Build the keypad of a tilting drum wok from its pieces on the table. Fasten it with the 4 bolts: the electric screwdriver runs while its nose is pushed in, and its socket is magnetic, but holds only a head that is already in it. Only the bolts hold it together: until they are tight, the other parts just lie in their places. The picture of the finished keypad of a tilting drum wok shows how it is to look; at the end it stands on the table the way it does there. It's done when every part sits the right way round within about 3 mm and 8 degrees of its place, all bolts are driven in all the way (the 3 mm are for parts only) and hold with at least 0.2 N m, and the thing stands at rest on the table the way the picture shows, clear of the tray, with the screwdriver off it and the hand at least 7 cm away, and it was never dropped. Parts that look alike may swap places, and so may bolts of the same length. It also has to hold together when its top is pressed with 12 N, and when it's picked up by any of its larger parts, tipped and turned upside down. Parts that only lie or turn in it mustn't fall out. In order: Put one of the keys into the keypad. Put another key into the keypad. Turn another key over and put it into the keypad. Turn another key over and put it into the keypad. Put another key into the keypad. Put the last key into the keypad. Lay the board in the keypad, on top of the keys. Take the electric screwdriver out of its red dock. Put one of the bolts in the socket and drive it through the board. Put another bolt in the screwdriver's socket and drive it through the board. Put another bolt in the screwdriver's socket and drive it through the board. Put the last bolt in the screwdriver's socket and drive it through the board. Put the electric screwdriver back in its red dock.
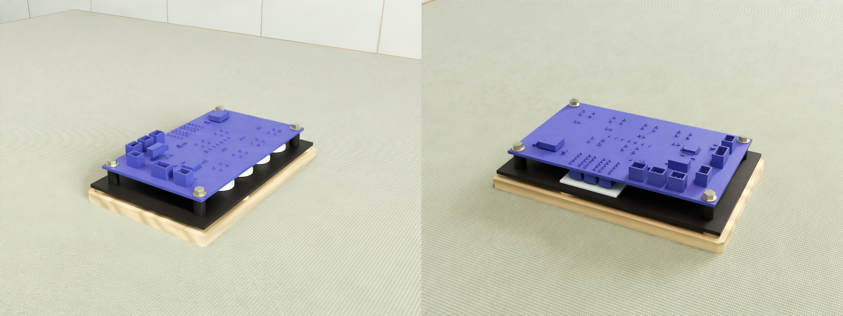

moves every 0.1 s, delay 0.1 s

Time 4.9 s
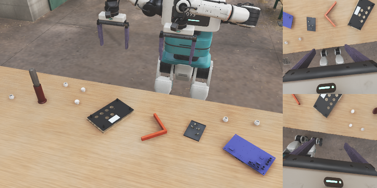C540 R466657537500600500403500525128e444594609 L542653494500600500403500525128e615600500

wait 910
L499501498499501501500
L496501495498503503500
L493502491497504504500
L490503487495506506500
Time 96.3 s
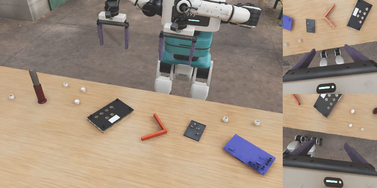C540 R466657537500600500403500525128e444594609 L540654492496600497404497529128e616601500

L487503482493509508500
L484502478491511509500
L482500475489512511500
L479498473486515512500
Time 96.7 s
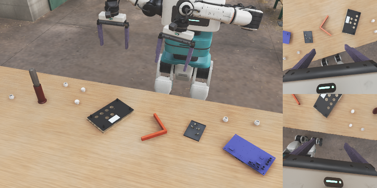C540 R466657537500600500403500525128e444594609 L533654482481597486411489545128e619603498

L478494469483517512500
L476490468480519513500
L475485468477521513500
L475479469473523513500
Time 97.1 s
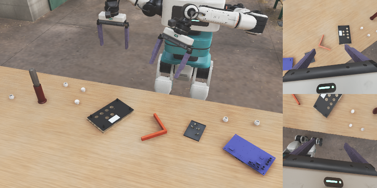C540 R466657537500600500403500525128e444594609 L523650469457584468430492571128e625607496

L475472471469525512500
L477466476465526511500
L479460483462526510500e521515497
L482456492458526509500
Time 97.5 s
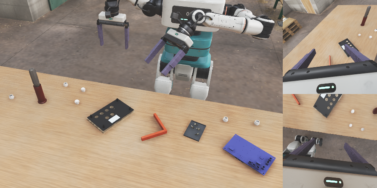C540 R466657537500600500403500525128e444594609 L512636458429554454462526589128e634613495

L486452502454526508500e523517499
L491451513450526506500
L497451524446524506500e525518502
L504453534443523506500
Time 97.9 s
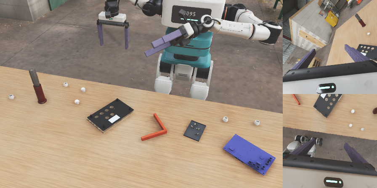C540 R466657537500600500403500525128e444594609 L508614464409512461488582556128e644619495

L511457541440520505500
L516463546439517504500
L520476548439515503500
L522490548439513501500
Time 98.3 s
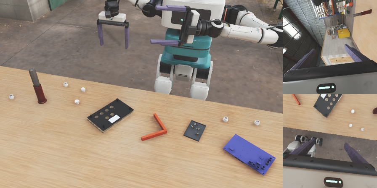C540 R466657537500600500403500525128e445595609 L515599483402484491487595470128e655623497

L524504547440513500500
L526519545441513498500
L528534540442513496500
L530546533444514493500
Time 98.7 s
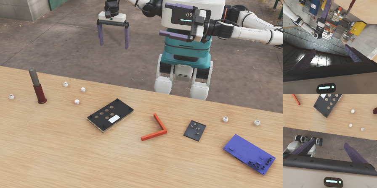C540 R466657537500600500403500525128e445595609 L527607503403494522477536410128e665625501

L533556524446514491500
L536563514448515489500e519501510
L540567504451515486500
L544568494454515484500e516500511
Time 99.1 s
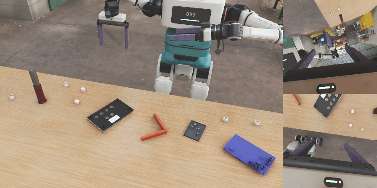C540 R466657537500600500403500525128e444594609 L543634510411533533457467416128e674625506

Re500502500 L549566485457516482500
L553559477461515480500e514501510
L556552473465514479500
L558548469469513478500
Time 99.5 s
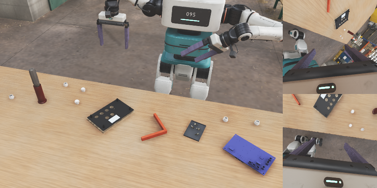C540 R466657537500600500403500525128e444595609 L566661501433571519429444458128e681625512

L558538467472512478500e511500509
L558530468476511478500
L557523469479509478500
L554516471482507479500
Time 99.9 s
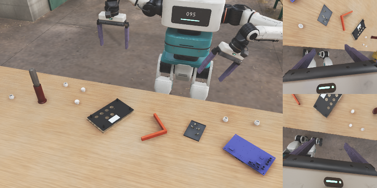C540 R466657537500600500403500525128e444594609 L592675487461592497408461492128e687625517

L550511475485506481500e506501507
Re500499500 L545506479488505483500
L539502482491504485500e504501504
L533500485492502487500
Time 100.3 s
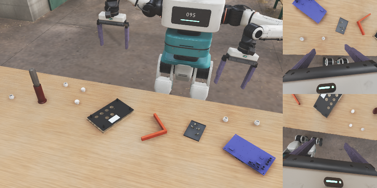C540 R466657537500600500403500525128e444594609 L612677477485597481401486505128e690625520

L527501489494502489500
L520499492496501491500
L514500495497500494500
L507500497
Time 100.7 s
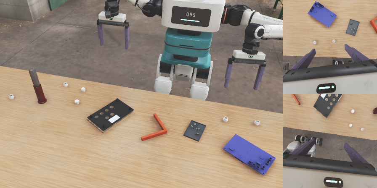C540 R466657537500600500403500525128e445594609 L622678473497597474400499508128e691625521

L503500499500500499500
hold
hold
hold
hold
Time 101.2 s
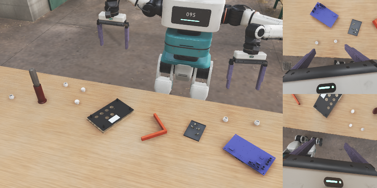C540 R466657537500600500403500525128e445594609 L622678473498597474400500508128e691625521

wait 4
R499500500
R497501501500502500500
R495502502499503500500e499502506
R493502503498504500500
R491503504498505500500e498507510
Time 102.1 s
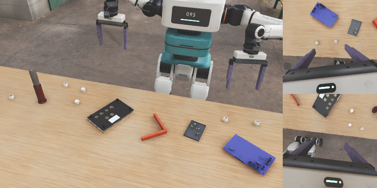C540 R464658538500600499404501529128e444596611 L622678473498597474400500508128e691625521

R489505505499506499500
R488506505498507499500e497511512
R488508505498508499500e498512513
R490509505498508499500e497515512
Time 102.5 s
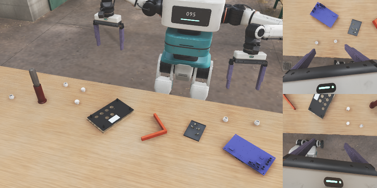C540 R459660540502600496408503539128e443601616 L622678473498597474400500508128e691625521

R491511504498508498500e497518511
R493513503498507498500 L499499500
R495515501498507498500e496522507
R498516498497506497500e496522505
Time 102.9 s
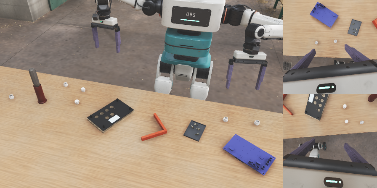C540 R456665541504600492412507548128e441608619 L622677473498597474400500508128e691625521

R501517495497505497500e496523501 Le500502500
R505517493498504498500e496525496
R508517490499503498500
R510515487498502498500
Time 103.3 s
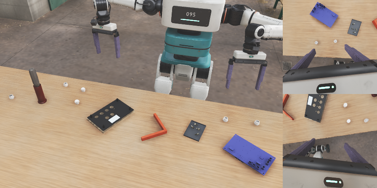C540 R458674538508599488417513554128e439621618 L622678473498597474400500508128e691626521

R513513485e496520486
R515511483498499500500e497518482
R516510480498498501500e497513480 Le501501501
R517508480498497502500e497510478
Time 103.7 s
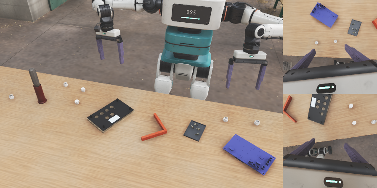C540 R464679531509599485417515553128e438629611 L622677473498597474400500508128e691625521

R517504479497497503500e498508476
R516502480497497504500e499504476 Le501498501
R514500482498496504500e499499477
R513499483498496505500e500497478
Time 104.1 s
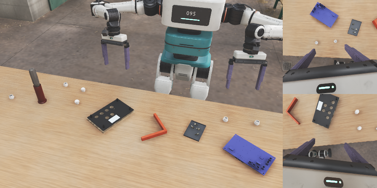C540 R471680522504598482413512548128e437631600 L622677473498596474400500508128e691626521

R511498484498497506500e501496480
R509498486498497505500e501493482 Le501497501
R507498488498497505500
R505496489498498505500e501494486
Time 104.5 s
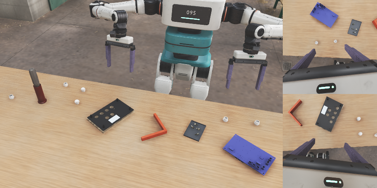C540 R475679516496598480410506544128e438630591 L622678473498597474400500508128e691626521

R505495491498498505500
R503496493498498504500e501492491
R502498495499499503500
R501498496499500502500
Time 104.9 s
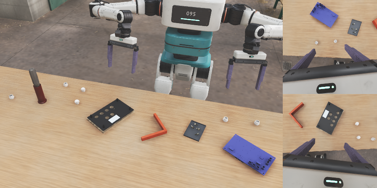C540 R476678512490597477409501542128e439626587 L622678473498597474400500508128e691626521

R501499498
hold
hold
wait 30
R499500501 L499500499500501500500 B500500495
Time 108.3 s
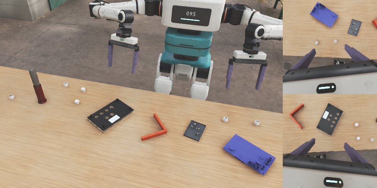C540 R476678512490597477409500542128e439626586 L622677473498597474400500508128e691626521

R496500505500501501500 L495500498 B500500487
R492500509500502500500 L489500497500502500500 B500500478
R490500512500503500500 L485500496500504500500 B500500470
R490500513500504500500 L484500495500504500500 B500500462
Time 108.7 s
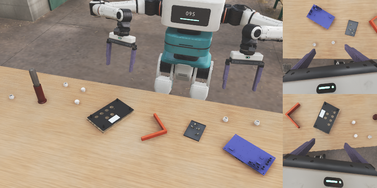C540 R470677519488597477412500548128e438626599 L613677470496597474401500515128e683626511

R491500513500504500500 L484500496500503500500 B500500455
R492500514500503500500 L484500497500503500500 B500500448
R492500514500503500500 L484500498499504500500 B500500441
R493500513500503500500 L485500499499503500500 B500500435
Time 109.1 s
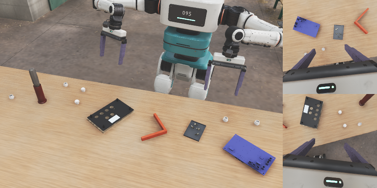C540 R457677542483597480423500564128e440626628 L586678465491597476406500535128e662626492

R495500512500503500500 L487500500500503500500 B500500431
R497500511 L489499500 B500500427
R498500509501502500500 L491499501500502501500 B500500423
R498500508 L492500501499502501500 B500500421
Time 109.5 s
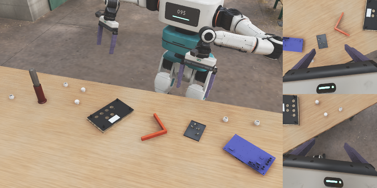C540 R446677575479597485442500582128e452626662 L552677467485597479418500557128e631626474

R499500507500502500500 L494500502499502500500 B500500420
R500500504 L496500502 B500500419
R500500502 B500500419
B500500421
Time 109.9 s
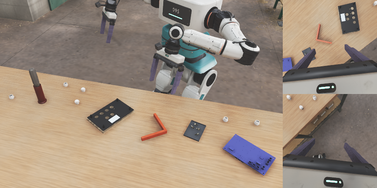C540 R444677610475597491466500594128e474625693 L518677479480596483437500577128e597626465

R500500499 L501500499 B500500424
R499500496 L503500498500499500500 B500500427
R499500495500499500500 L505500497 B500500430
R498500494500498500500 L506500496500499500500 B500500435
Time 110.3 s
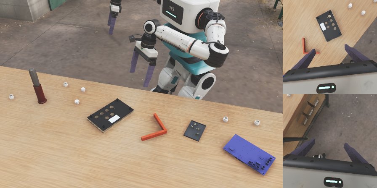C540 R450677639474597497489500599128e496626713 L493678495477597488455501589128e567626463

R497500492500498500500 L507500495500498500500 B500500441
R496500489500498500500 L508500493500497500500 B500500447
R496500488500497500500 L508500491 B500500454
R495500488500497500500 L509500490501497500500 B500500462
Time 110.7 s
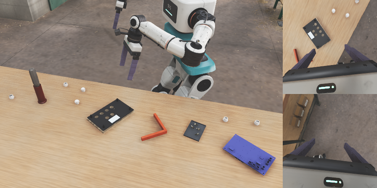C540 R457678657474597500503500600128e512626722 L479678508475597491469501595128e549626465

R493500487500497500500 L510500489501497500500 B500500470
R493500486500497500500e485497491 L511500488500497500500 B500500478
R493500485500496500500 L511500487500496500500 B500500486
R492500485500496500500 L511500487500496500500
